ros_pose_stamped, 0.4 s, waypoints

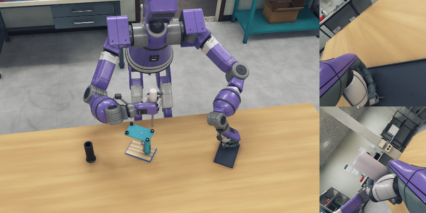R 457 -40 336, -75 66 4, 66 75 2, 0, tips 35 63 103, 20 37 69, 6 36 69, -9 32 63. L 544 303 -2, 0 -8 -100, -5 -100 8, 0, tips 18 -40 104, 19 -55 105, 6 -44 71, -10 -40 63. Base. Camera 1502 -246 1362, -68 13 -72, 17 99 3
right_pose: {position: {x: 0.4568, y: -0.0403, z: 0.3364}, orientation: {x: -0.238, y: -0.650, z: -0.263, w: 0.671}}
right_gripper: {position: 0.0000}
right_thumb: {thumb_x: 0.0351, thumb_y: 0.0631, thumb_z: 0.1031}
right_index: {index_x: 0.0200, index_y: 0.0366, index_z: 0.0693}
right_middle: {middle_x: 0.0055, middle_y: 0.0358, middle_z: 0.0687}
right_ring: {ring_x: -0.0093, ring_y: 0.0323, ring_z: 0.0630}
left_pose: {position: {x: 0.5444, y: 0.3033, z: -0.0021}, orientation: {x: 0.999, y: -0.024, z: 0.000, w: 0.040}}
left_gripper: {position: 0.0000}
left_thumb: {thumb_x: 0.0179, thumb_y: -0.0398, thumb_z: 0.1037}
left_index: {index_x: 0.0192, index_y: -0.0545, index_z: 0.1054}
left_middle: {middle_x: 0.0063, middle_y: -0.0436, middle_z: 0.0708}
left_ring: {ring_x: -0.0102, ring_y: -0.0404, ring_z: 0.0630}
base: {forward: 0.0000, left: 0.0000, turn_left: 0.000}

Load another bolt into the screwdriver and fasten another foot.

right_pose: {position: {x: 0.4565, y: -0.0403, z: 0.3370}, orientation: {x: -0.239, y: -0.652, z: -0.263, w: 0.669}}
right_thumb: {thumb_x: 0.0341, thumb_y: 0.0655, thumb_z: 0.1019}
right_index: {index_x: 0.0211, index_y: 0.0456, index_z: 0.0563}
right_middle: {middle_x: 0.0059, middle_y: 0.0457, middle_z: 0.0566}
right_ring: {ring_x: -0.0098, ring_y: 0.0412, ring_z: 0.0550}
left_pose: {position: {x: 0.5440, y: 0.3033, z: -0.0039}, orientation: {x: 0.999, y: -0.024, z: 0.000, w: 0.040}}
left_thumb: {thumb_x: 0.0178, thumb_y: -0.0407, thumb_z: 0.1042}
left_index: {index_x: 0.0192, index_y: -0.0539, index_z: 0.1058}
left_middle: {middle_x: 0.0064, middle_y: -0.0437, middle_z: 0.0664}
left_ring: {ring_x: -0.0102, ring_y: -0.0404, ring_z: 0.0596}
base: {forward: 0.0001, left: -0.0002, turn_left: 0.000}
